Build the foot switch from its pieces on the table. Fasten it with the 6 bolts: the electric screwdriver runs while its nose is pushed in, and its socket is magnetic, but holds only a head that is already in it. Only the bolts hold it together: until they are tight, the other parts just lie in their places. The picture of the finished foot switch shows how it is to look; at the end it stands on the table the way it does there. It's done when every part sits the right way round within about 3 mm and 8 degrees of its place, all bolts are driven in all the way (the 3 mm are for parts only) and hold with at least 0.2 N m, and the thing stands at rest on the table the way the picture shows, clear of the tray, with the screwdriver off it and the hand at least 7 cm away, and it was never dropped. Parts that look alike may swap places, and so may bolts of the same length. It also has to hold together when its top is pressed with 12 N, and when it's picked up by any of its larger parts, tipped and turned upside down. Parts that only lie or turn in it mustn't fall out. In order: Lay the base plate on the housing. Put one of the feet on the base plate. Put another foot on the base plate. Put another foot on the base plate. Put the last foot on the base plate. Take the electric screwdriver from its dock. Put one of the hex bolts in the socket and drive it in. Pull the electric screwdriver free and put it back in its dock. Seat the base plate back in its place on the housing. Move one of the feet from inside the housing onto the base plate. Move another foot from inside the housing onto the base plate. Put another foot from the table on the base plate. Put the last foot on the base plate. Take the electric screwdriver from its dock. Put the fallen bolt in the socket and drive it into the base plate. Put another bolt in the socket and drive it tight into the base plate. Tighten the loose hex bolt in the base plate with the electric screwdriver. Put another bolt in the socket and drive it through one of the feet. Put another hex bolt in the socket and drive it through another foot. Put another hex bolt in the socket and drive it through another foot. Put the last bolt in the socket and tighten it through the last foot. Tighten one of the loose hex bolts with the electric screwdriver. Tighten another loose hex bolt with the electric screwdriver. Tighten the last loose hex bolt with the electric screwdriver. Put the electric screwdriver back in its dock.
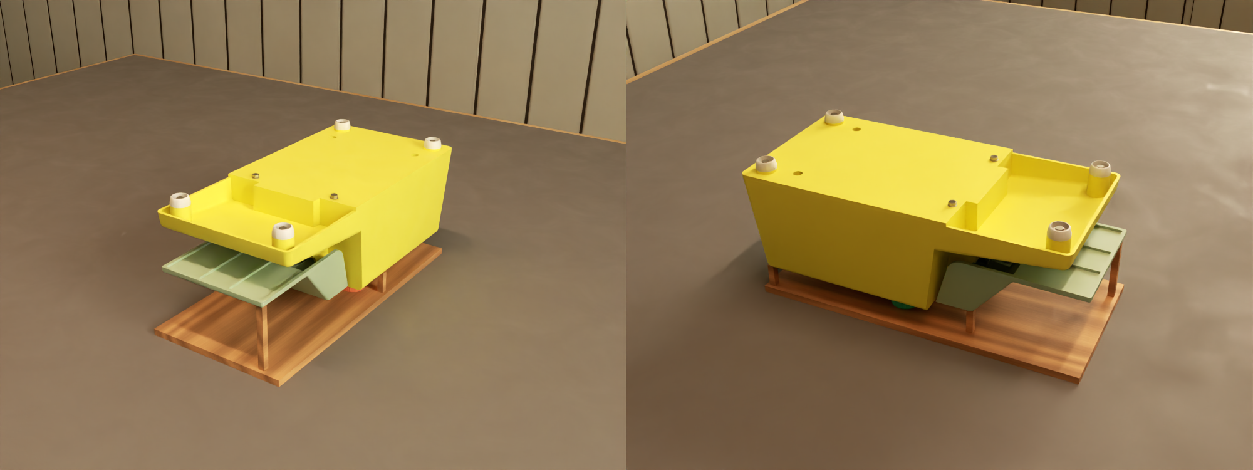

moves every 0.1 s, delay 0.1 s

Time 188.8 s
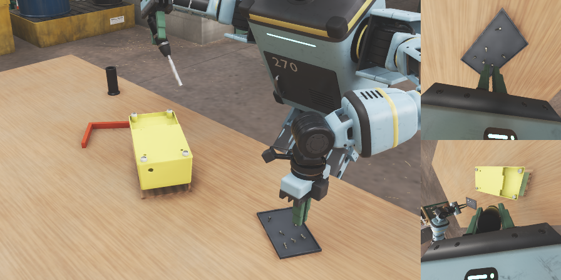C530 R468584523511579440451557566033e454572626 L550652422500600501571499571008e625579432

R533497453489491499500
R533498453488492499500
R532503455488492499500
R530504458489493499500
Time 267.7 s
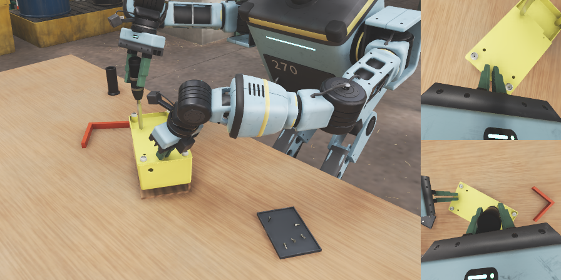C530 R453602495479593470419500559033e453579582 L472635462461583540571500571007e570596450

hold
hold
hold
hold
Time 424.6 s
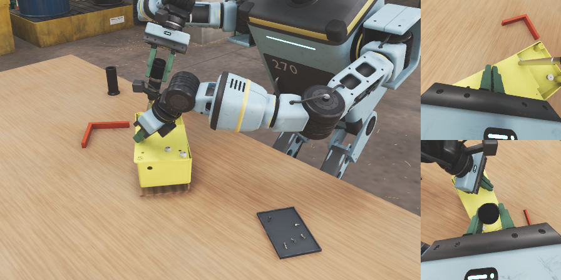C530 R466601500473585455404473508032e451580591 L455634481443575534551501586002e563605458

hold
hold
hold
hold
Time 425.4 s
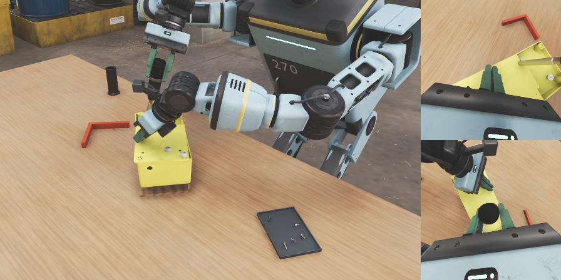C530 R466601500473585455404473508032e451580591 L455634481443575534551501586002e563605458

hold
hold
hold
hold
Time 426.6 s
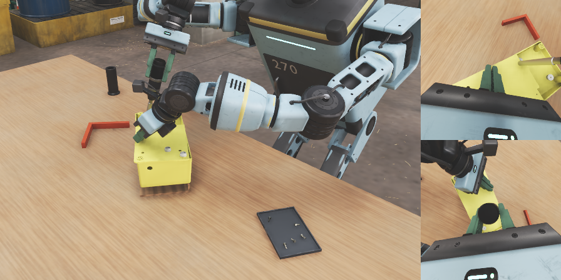C530 R466601500473585455404473508032e451580591 L455634481443575534551501586002e563605458

hold
hold
hold
hold
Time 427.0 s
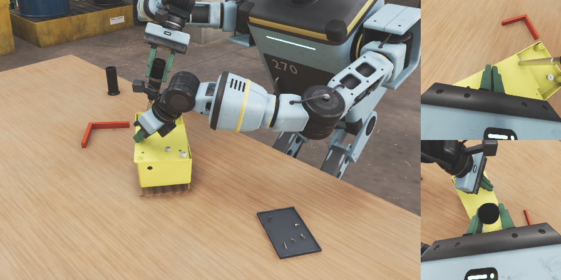C530 R466601500472585455404473508032e451580591 L455634481442575534551501586002e563605458

R500504500
R499504500501500501500
R498504499501501501500
R498503499502500500500
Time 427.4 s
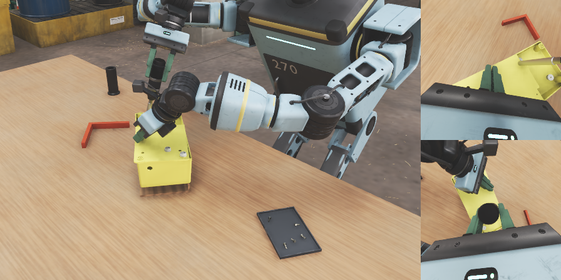C530 R466601500473585455404474507032e451580591 L455634481442575534551501586002e563605458

R498503499
R498503500501500500500
R498502500501500500500
R497502499502500499500
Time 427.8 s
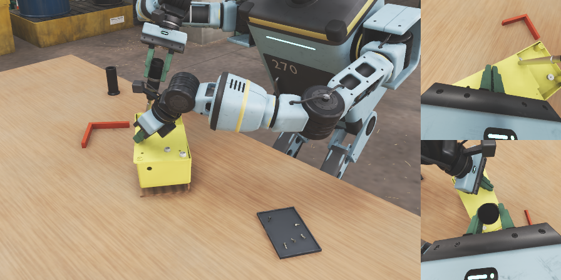C530 R465601500475586456403476507032e451580591 L455635481442575534551501586002e563605458

R496502499
R497502499502500499500
R497502499
hold
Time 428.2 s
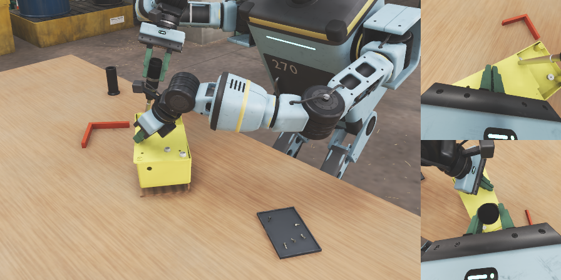C530 R465601499477587457403478506032e451580590 L455635481442575533551501586002e563605458

R498502500501501500500
hold
hold
hold
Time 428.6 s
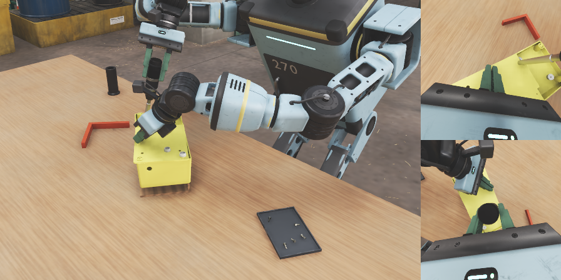C530 R465601499477587457403478506032e451580590 L455635481442575533551501586002e563605458

hold
hold
hold
L500502500
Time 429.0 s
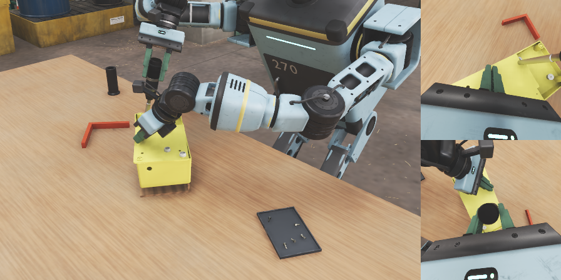C530 R465601499477587457403478506032e451580591 L455635481443575534551501586002e563605458

hold
hold
hold
hold
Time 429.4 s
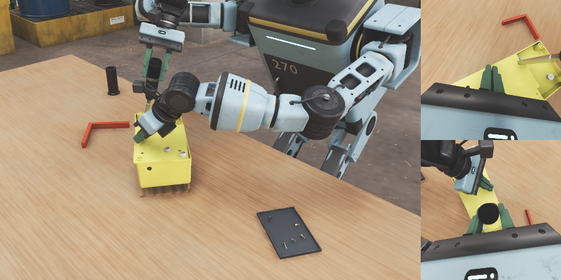C530 R465601499477587457403478506032e451580590 L455635481443575533551501586002e563605458

hold
hold
hold
hold
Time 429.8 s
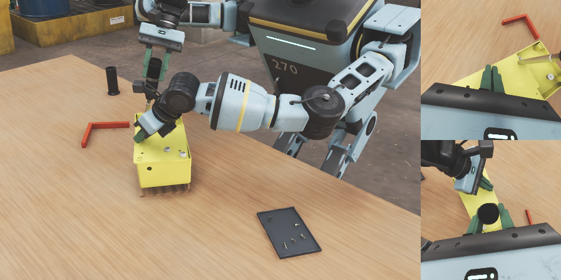C530 R465601499477587457403478506032e451580591 L455635481443575533551501586002e563605458

hold
hold
hold
hold
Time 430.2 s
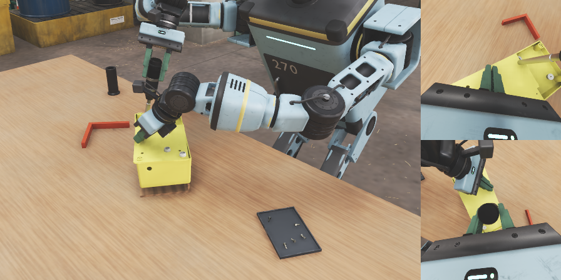C530 R465601499477587457403478506032e451580590 L455635481443575534551501586002e563605458

hold
hold
hold
R498502500
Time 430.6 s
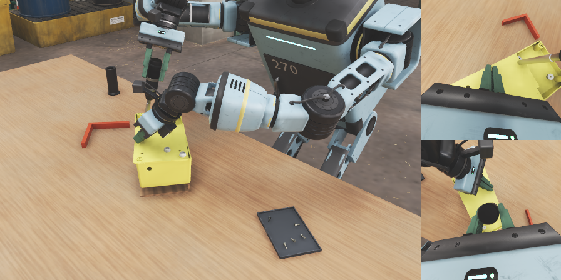C530 R465601499477587457403478506032e451580590 L455635481443575534551501586002e563605458

hold
hold
hold
hold
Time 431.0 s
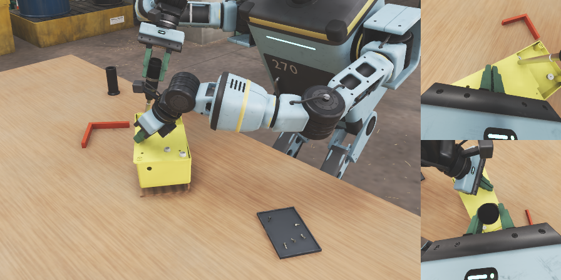C530 R464601499478587457403478506032e451580591 L455635481443575534551501586002e563605458

hold
hold
hold
hold
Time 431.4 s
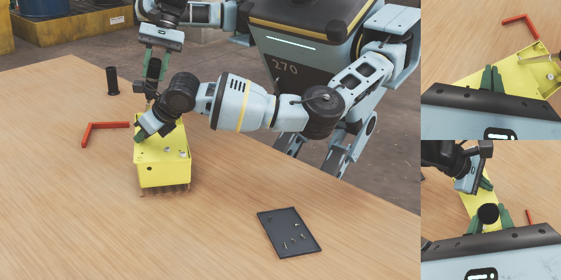C530 R464601499478587457403478506032e451580591 L455635481443575534551501586002e563605458

hold
hold
hold
hold
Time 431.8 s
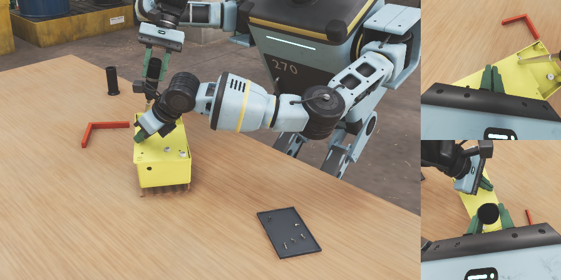C530 R464601499478587457403478506032e451580591 L455635481443575534551501586002e563605458

hold
hold
hold
hold
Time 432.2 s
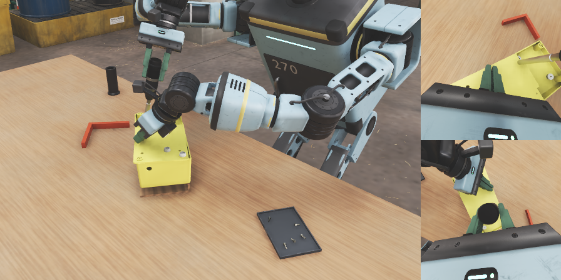C530 R464601499478587457403478506032e451580591 L455635481443575534551501586002e563605458

hold
hold
hold
hold
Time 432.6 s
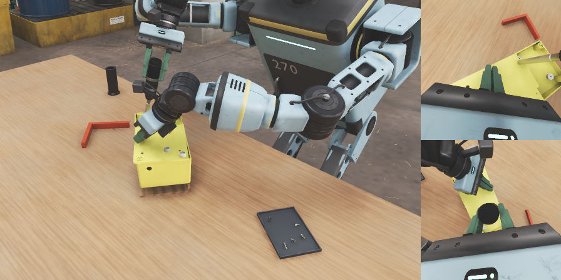C530 R464601499477587457403478506032e451580591 L455635481443575534551501586002e563605458

hold
hold
hold
hold
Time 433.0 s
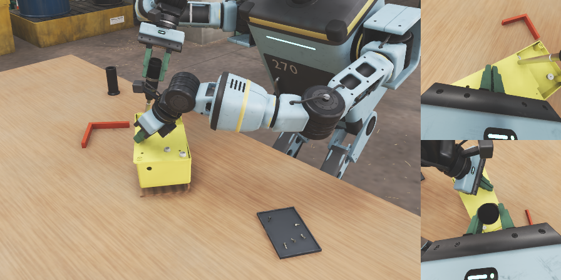C530 R464601499477587457403478506032e451580591 L455635481443575534551501586002e563605458

hold
hold
hold
hold
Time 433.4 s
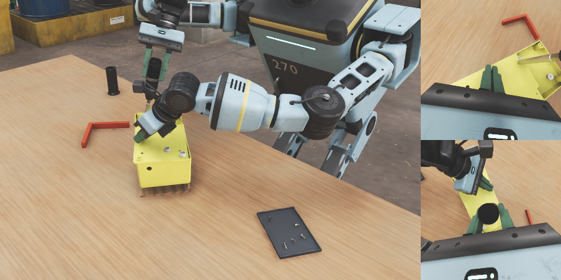C530 R464601499477587457403478506032e451580591 L455635481443575534551501586002e563605458

hold
hold
hold
hold
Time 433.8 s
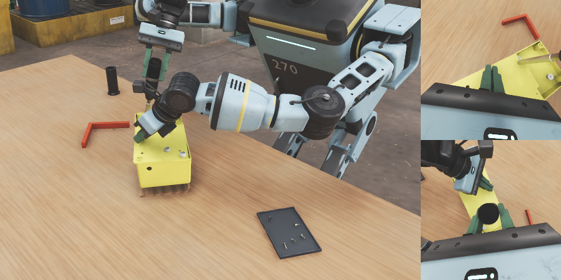C530 R464601499478587457403478506032e451580591 L455635481443575534551500586002e563605458

hold
hold
hold
hold
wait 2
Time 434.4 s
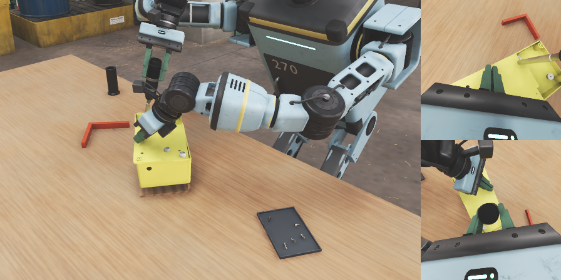C530 R464601499477587457403478506032e451580591 L455635481443575534551500586002e563605458

hold
hold
hold
hold
hold
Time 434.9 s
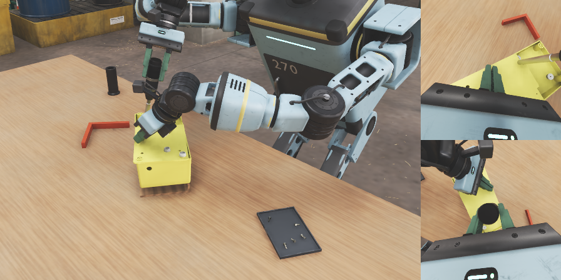C530 R464601499477587457403478506032e451580591 L455635481443575534551501586002e563605458

hold
hold
hold
hold
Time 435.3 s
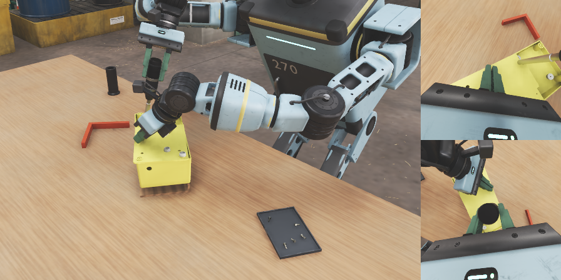C530 R464601499477587457403478506032e451580591 L455635481443575534551501586002e563605458

hold
hold
hold
hold
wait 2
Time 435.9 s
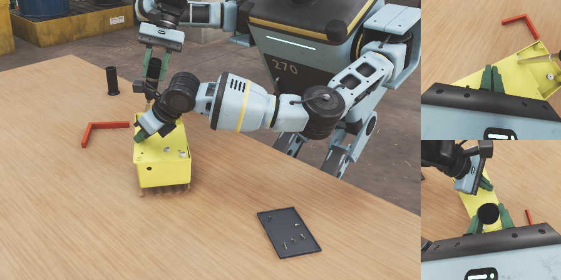C530 R464601499478587457403478506032e451580591 L455635481443575534551500586002e563605458

hold
hold
hold
hold
hold
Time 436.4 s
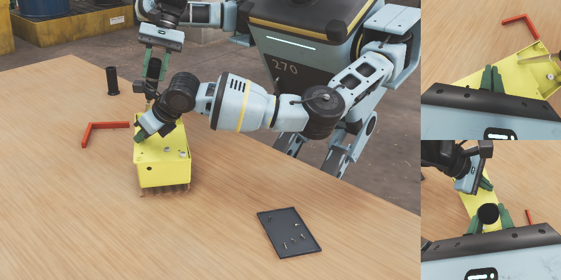C530 R464601499477587457403478506032e451580591 L455635481443575534551500586002e563605458

hold
hold
hold
hold
hold
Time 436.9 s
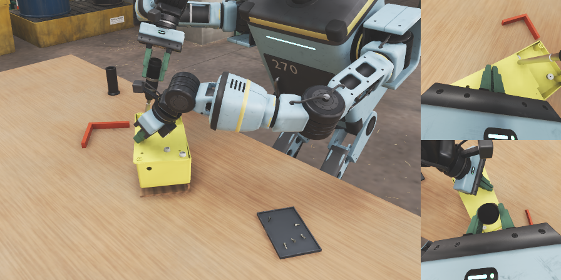C530 R464601499478587457403478506032e451580591 L455635481443575534551500586002e563605458

hold
hold
hold
hold
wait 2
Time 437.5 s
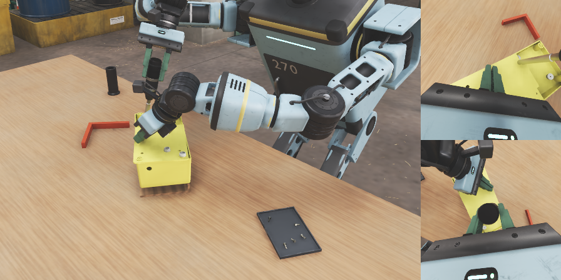C530 R464601499477587457403478506032e451580591 L455635481443575534551500586002e563605458

hold
hold
hold
hold
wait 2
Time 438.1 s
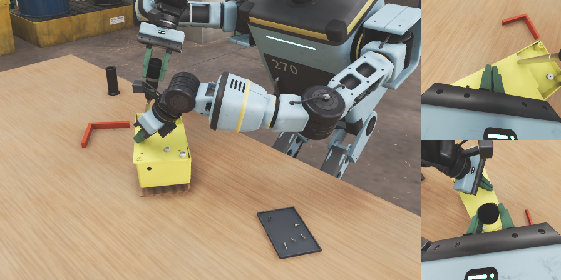C530 R464601499477587457403478506032e451580591 L455635481443575534551500586002e563605458

hold
hold
hold
hold
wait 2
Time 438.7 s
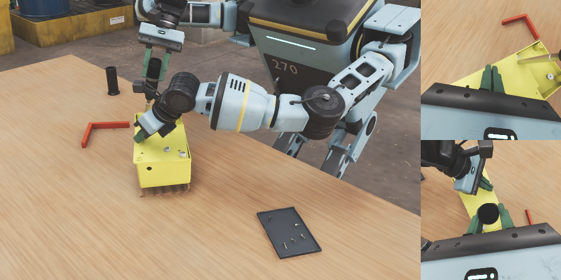C530 R464601499478587457403478506032e451580591 L455635481443575534551500586002e563605458

hold
hold
R498503499501500500528
hold
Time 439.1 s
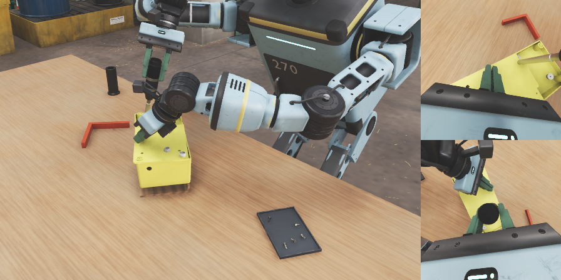C530 R464601499478587457403478506032e451580591 L455635481443575534551500586002e563605458

hold
R500500500
hold
hold
hold
